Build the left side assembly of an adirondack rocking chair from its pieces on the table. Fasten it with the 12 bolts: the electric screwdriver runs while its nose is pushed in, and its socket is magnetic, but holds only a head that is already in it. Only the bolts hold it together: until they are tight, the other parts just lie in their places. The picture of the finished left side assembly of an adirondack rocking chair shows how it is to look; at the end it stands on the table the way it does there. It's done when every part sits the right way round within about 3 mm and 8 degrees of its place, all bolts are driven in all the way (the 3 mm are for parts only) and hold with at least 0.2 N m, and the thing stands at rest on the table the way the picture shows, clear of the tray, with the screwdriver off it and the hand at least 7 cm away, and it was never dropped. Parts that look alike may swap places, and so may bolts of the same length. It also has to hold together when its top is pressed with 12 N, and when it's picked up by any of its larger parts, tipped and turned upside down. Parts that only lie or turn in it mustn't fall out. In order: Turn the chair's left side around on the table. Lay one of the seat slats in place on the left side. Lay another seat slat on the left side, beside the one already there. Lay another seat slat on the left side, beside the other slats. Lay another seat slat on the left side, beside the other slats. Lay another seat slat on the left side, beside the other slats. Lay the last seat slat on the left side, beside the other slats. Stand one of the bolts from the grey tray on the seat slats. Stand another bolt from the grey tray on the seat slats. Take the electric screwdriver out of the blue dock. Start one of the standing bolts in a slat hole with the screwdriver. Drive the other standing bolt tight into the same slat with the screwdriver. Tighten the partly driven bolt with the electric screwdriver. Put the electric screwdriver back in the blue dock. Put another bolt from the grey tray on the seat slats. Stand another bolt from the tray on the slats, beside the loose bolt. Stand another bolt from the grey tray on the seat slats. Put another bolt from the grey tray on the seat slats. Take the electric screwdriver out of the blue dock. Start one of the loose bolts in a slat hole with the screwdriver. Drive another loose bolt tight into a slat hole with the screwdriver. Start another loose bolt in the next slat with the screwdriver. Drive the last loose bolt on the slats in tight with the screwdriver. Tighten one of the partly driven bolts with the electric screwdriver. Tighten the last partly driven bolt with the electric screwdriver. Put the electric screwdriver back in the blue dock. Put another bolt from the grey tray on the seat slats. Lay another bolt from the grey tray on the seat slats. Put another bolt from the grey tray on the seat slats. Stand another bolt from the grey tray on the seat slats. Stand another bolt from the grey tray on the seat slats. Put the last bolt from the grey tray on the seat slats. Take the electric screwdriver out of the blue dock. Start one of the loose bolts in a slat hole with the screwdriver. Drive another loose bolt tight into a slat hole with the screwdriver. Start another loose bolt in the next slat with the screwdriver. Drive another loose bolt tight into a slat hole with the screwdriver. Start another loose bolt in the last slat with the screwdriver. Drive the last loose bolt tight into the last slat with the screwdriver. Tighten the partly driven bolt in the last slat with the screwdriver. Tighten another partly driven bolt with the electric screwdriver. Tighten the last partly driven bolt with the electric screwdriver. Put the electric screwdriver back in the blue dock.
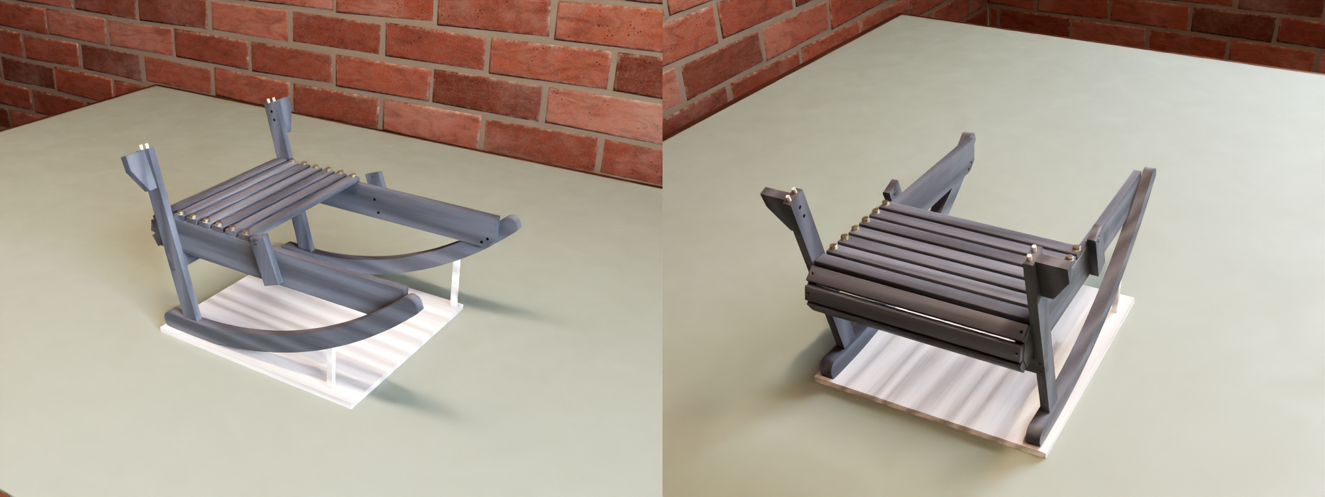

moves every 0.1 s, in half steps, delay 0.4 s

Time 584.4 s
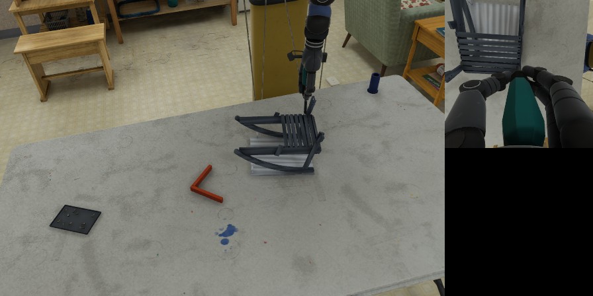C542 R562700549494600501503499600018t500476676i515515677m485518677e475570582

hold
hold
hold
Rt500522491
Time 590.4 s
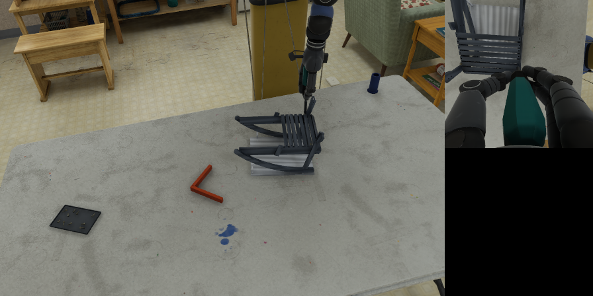C542 R562701549492600501503499600018t500476676i515515677m485518677e477569581

hold
hold
hold
hold
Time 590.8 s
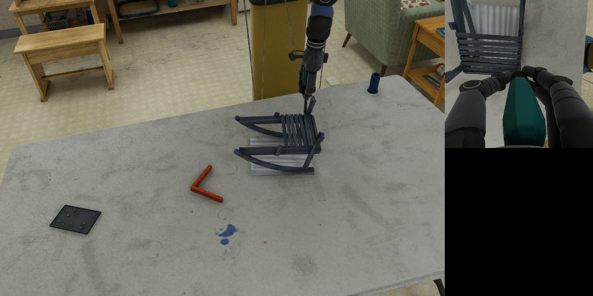C542 R562701549492600501503499600018t500476676i515515677m485518677e477569581

hold
hold
hold
hold
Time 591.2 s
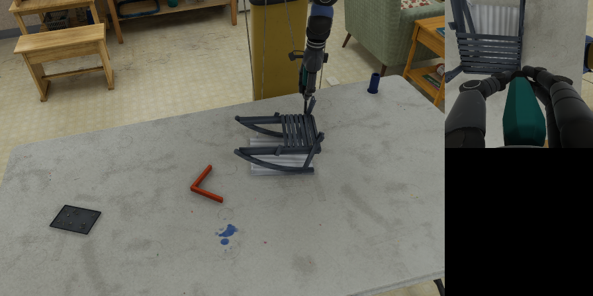C542 R562701549492600501503499600018t500476676i515515677m485518677e477569581

hold
hold
hold
hold
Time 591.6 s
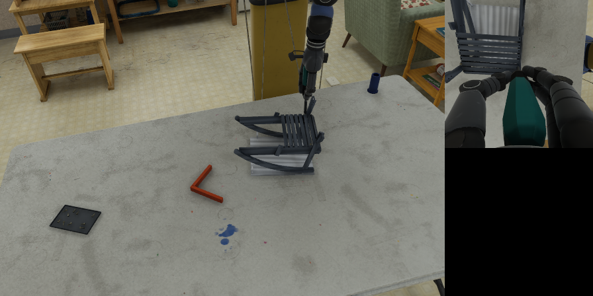C542 R562701549492600501503499600018t500476676i515515677m485518677e477569581

hold
hold
hold
hold
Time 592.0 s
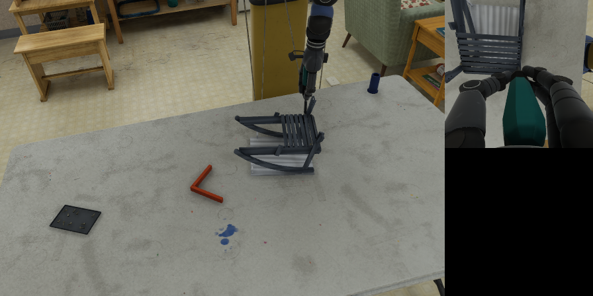C542 R562701549492600501503499600018t500476676i515515677m485518677e477569581

R502502504
hold
R500504503
hold
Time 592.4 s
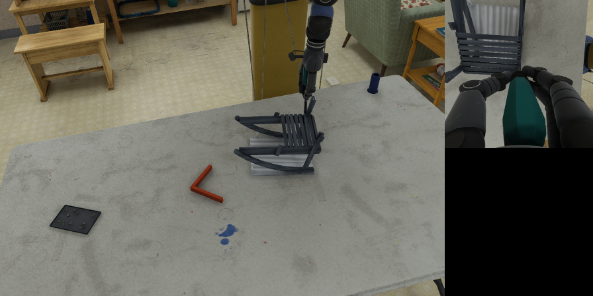C542 R562701549492600501503499600018t500476676i515515677m485518677e477569581

hold
hold
hold
R502502504
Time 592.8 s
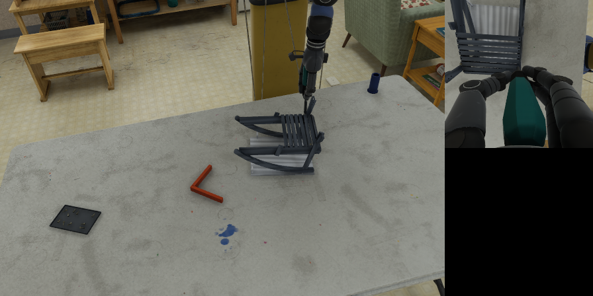C542 R562701549492600501503499600018t500476676i515515677m485518677e477569581

hold
R503502503
hold
hold
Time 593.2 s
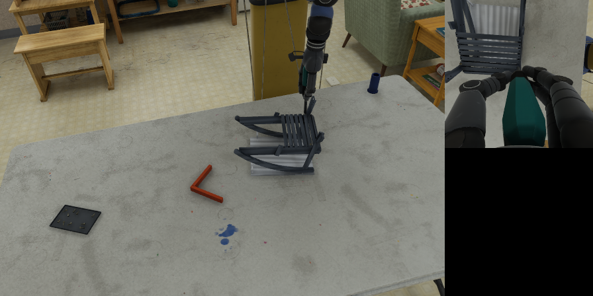C542 R562701549492600501502499600018t500476676i515515677m485518677e478569581

Ri500485494
R502502504m500483494
R502502504
hold
